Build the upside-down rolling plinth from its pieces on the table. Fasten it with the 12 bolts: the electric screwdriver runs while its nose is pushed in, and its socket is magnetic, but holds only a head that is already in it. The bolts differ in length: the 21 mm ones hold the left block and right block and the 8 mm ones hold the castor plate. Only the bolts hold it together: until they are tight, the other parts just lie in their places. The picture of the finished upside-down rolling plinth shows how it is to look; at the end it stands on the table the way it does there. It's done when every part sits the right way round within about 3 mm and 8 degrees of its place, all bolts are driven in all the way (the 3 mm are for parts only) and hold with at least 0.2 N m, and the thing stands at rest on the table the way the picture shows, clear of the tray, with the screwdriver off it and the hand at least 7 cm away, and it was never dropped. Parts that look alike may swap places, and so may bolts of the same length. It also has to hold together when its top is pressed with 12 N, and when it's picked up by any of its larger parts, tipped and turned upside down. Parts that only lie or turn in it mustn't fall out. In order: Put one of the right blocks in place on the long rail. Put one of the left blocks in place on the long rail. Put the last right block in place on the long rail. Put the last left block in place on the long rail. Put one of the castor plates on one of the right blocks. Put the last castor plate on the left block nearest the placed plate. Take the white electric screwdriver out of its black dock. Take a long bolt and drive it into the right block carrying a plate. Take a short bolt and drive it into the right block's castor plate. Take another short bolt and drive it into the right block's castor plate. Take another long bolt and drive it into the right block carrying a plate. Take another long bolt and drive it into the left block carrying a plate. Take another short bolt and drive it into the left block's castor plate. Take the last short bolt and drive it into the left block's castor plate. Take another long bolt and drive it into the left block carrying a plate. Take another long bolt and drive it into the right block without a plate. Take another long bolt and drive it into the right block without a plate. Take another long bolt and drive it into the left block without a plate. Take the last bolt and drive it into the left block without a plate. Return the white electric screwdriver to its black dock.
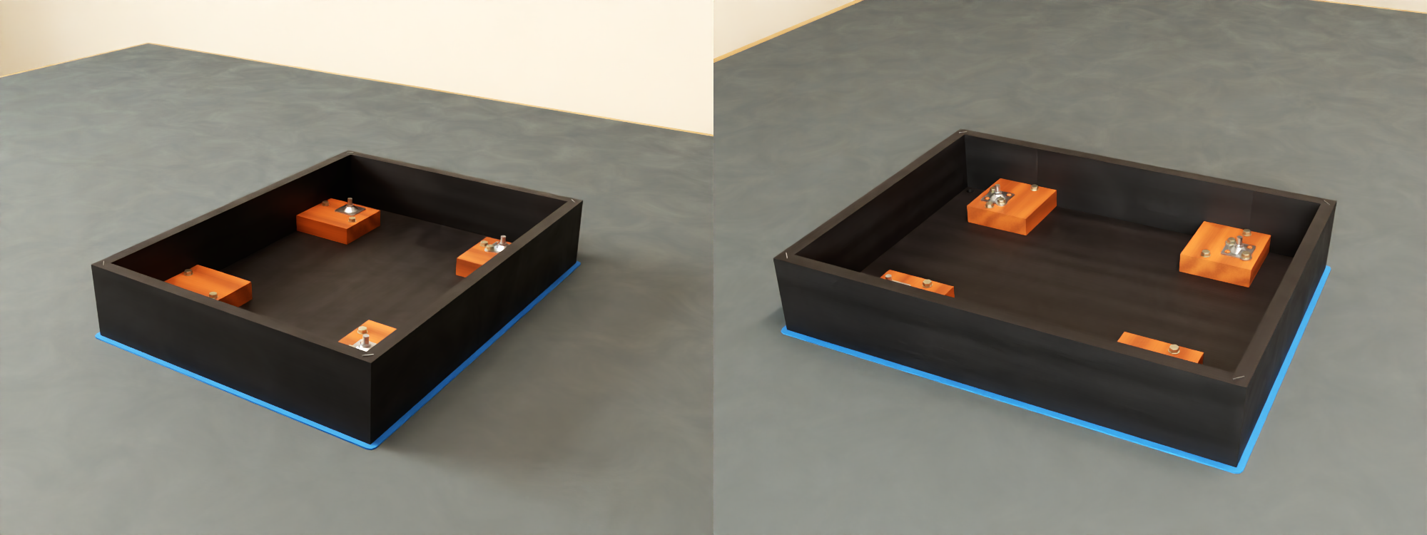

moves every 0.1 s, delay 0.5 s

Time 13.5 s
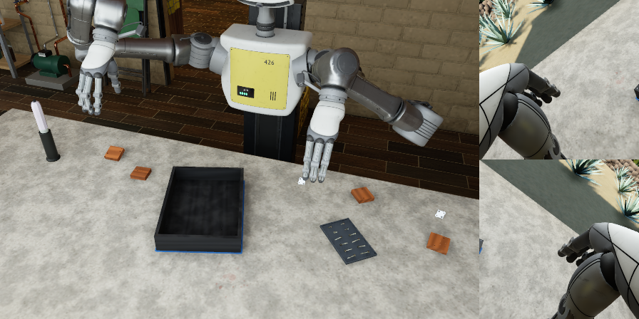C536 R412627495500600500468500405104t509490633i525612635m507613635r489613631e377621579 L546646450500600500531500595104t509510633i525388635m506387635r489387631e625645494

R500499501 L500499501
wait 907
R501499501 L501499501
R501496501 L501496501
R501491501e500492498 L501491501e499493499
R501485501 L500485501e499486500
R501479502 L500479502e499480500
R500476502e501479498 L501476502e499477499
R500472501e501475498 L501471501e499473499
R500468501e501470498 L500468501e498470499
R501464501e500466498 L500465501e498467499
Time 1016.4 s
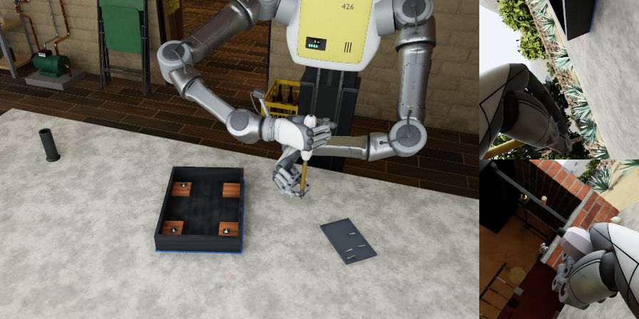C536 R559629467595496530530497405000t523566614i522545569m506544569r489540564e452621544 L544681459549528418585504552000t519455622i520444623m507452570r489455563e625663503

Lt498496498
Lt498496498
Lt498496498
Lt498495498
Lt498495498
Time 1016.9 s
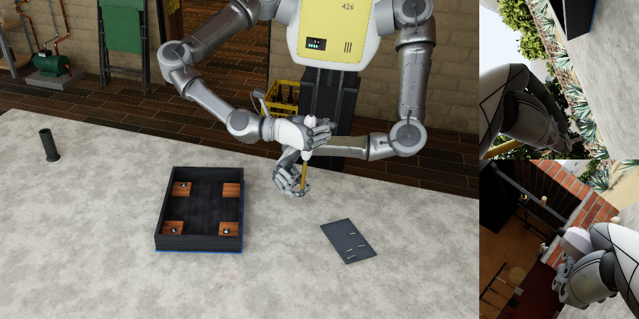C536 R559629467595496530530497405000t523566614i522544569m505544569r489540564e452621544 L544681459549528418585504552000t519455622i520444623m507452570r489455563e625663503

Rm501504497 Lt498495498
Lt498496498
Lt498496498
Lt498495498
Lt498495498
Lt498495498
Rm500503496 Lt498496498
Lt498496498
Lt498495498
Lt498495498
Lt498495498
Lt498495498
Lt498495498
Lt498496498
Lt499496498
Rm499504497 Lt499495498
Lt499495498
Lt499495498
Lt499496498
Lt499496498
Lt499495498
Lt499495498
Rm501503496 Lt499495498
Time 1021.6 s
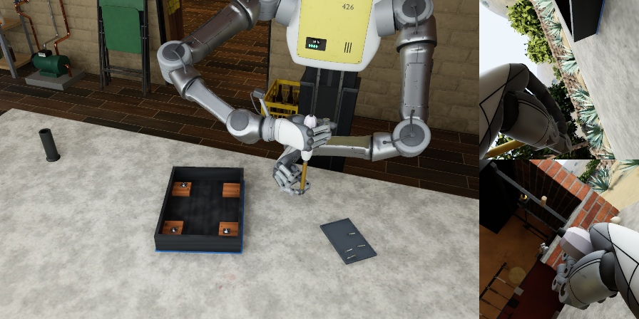C536 R559629467595496530530497405000t523566614i522545569m505544569r489540564e452621544 L543678459544526414588507548000t519455622i520444623m507452570r489455563e627662501

Lt499496498
L501503501t499495498
L501509501t499495498
L501514501t499495498
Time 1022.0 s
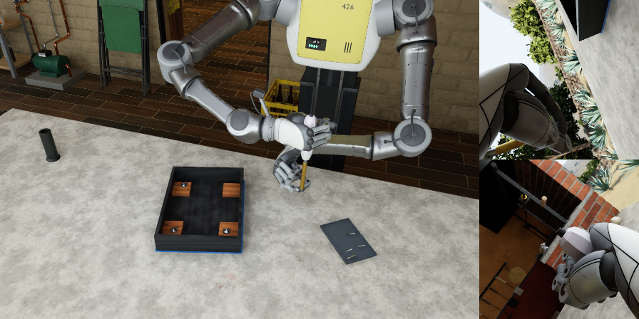C536 R559629467595496530530496405000t523566614i522545569m506544569r489540564e452621544 L543677459544526414588508547000t519455622i520444623m507452570r489455563e627661500

L501515500t499495498
L501510501t499495498
L501503501t500496499i500503499
Rm499504496 Lt500496499
L501499501
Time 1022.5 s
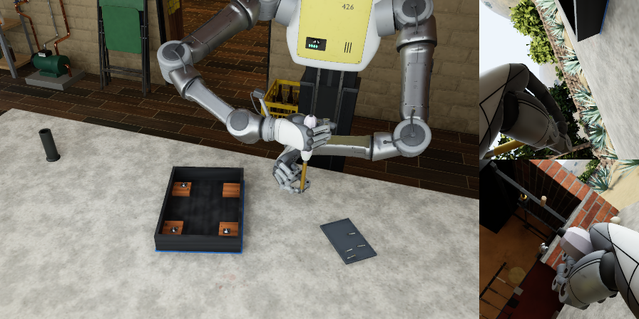C536 R559629467595496530530497405000t523566614i522545569m506544569r489540564e452621544 L543679459544525414588508548000t519456622i520444623m507452570r489455563e627662501

Lt500496498
hold
hold
hold
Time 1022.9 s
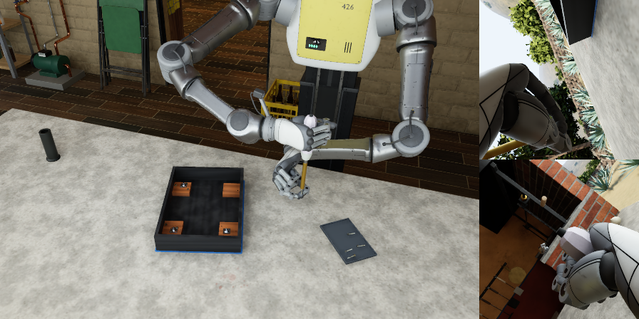C536 R559629467595496530530497405000t523566614i522544569m505544569r489540564e452621544 L543683459544525414588508547000t519454622i520444623m507452570r489455563e627663502

hold
Rm501504496
hold
hold
Rr500507494
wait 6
Rr499507493
Rm499503496
hold
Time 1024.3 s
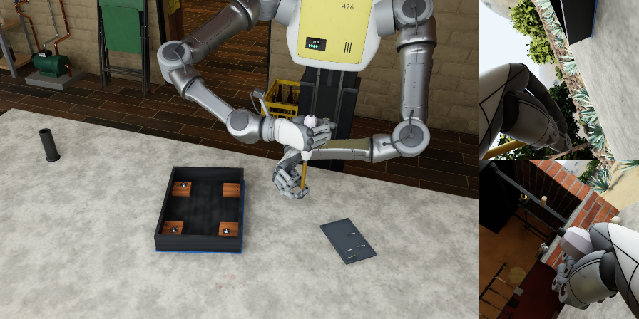C536 R559629467595496530530497405000t523566614i522545569m506544569r490540564e452621544 L543683459544525414588508547000t519454622i520444623m507452570r489455563e627663502

hold
hold
Rm500504497
hold
hold
hold
hold
hold
Rm501504496
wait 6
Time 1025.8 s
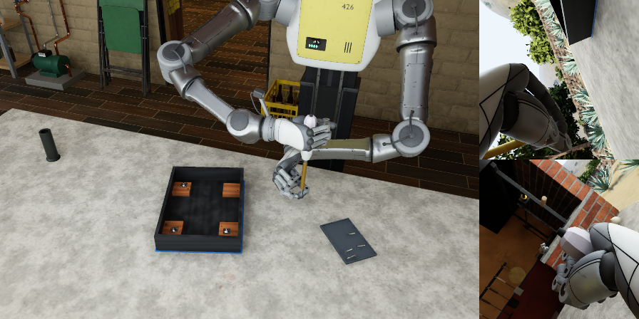C536 R559629467595496530530497405000t523566614i522545569m506544569r489540564e452621544 L543683459544525414588508547000t519454622i520444623m507452570r489455563e627663502

hold
hold
Rm500503496
hold
hold
Rm499504497
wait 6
Rm501503496
hold
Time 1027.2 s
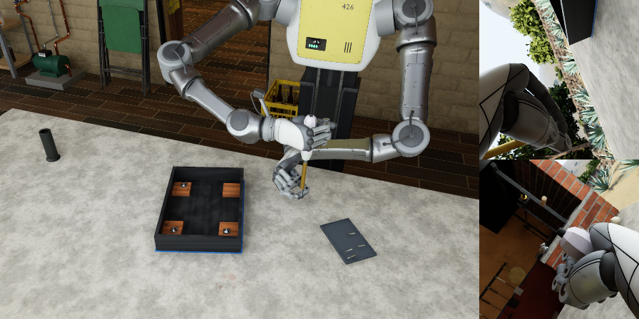C536 R559629467595496530530497405000t523566614i522545569m505544569r489540564e452621544 L543683459544525414588508547000t519454622i520444623m507452570r489455563e627663502

hold
hold
hold
hold
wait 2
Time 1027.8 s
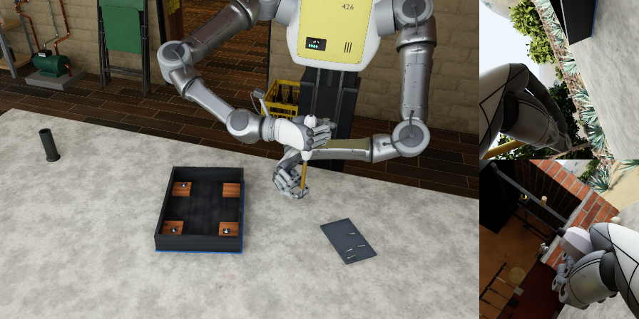C536 R559629467595496530530497405000t523566614i522544569m506543569r489540564e452621544 L543683459544525414588508547000t519454622i520444623m507452570r489455563e627663502

hold
hold
hold
hold
Rm499504497
hold
hold
hold
hold
hold
hold
Rm501504496
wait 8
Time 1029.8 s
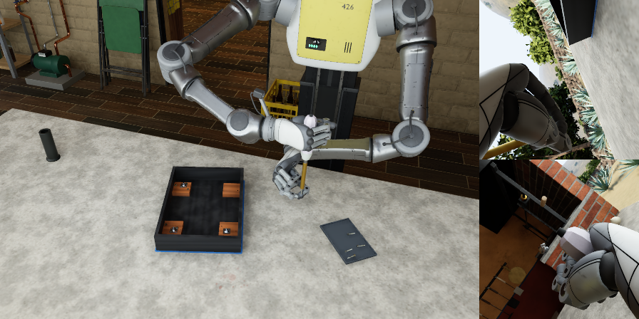C536 R559629467595496530530497405000t523566614i522545569m506544569r489540564e452621544 L543683459544525414588508547000t519454622i520444623m507452570r489455563e627663502

hold
hold
Rm499503496
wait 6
Rm501504497
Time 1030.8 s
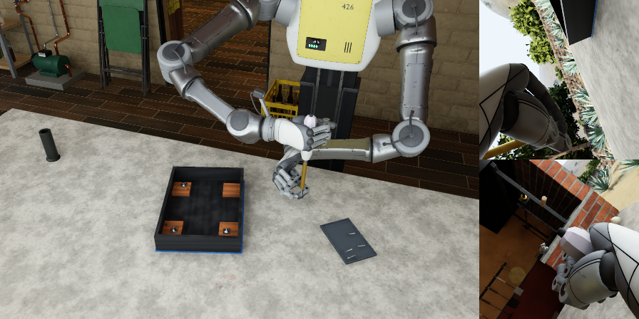C536 R559629467595496530530497405000t523566614i522544569m505543569r489540564e452621544 L543683459544525414588508547000t519454622i520444623m507452570r489455563e627663502

hold
hold
hold
hold
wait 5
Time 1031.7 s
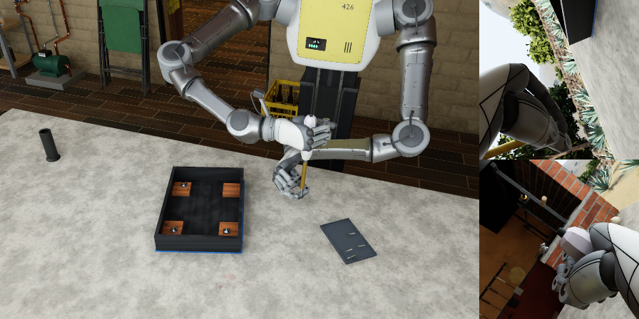C536 R559629467595496530530497405000t523566614i522545569m506544569r489540564e452621544 L543683459544525414588508547000t519454622i520444623m507452570r489455563e627663502

hold
Rm499503496 L499498505t501490496i502510495m500501501r500500501
L495497513t502481491i504518489
L492505517t503474486i505523483m499500500r500500499
L493520516t503477487i505521484m500499498r500499498
R496499500500501501500 L497529511t502480489i504519487
R487501498500502501500 L499527505t502481490m500500499
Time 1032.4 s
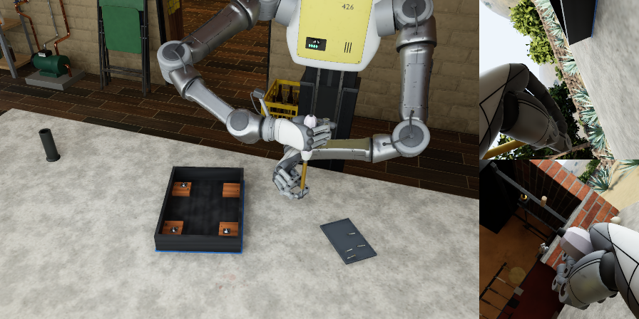C536 R559629467595496530530497405000t523566614i522545569m506544569r489540564e452621544 L543683459544525414588508548000t519454622i520444623m507452570r489455563e627663502

R475504496499505500500 L500518501t503477488i505521485
R463507494499507500500m501504496 L501508501t503477488
R455508494500508501500 L501501501t502479489i504520486
R451508494500508501500 Lt502482491i504517489
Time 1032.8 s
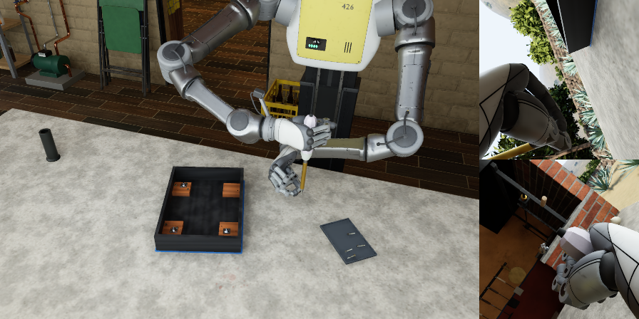C536 R559629467595496530530497405000t523566614i522544569m505543569r489540564e452621544 L540688465544525414588508548000t519453622i520445623m507452570r489454562e623667507

R451508494500508500500 Lt502483491m500500501r500501501
R451507494500509500500 Lt502482491
R450508492500509501500m500504497 Lt502482491
R451508491500508501500r499507494 Lt502482491
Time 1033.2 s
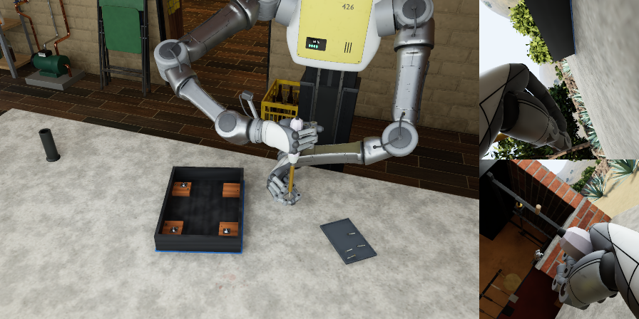C536 R546632464597496523522496403000t523566614i522545569m506543569r489540564e447621551 L540695466544525414588508548000t519453622i520445623m507452569r489454561e623668509

R452509491500509500500 Lt502482491
R451508492499509500500 Lt502482491
R450508493499509500500 Lt502482491m500500501
R451507492500509501500 Lt502482491
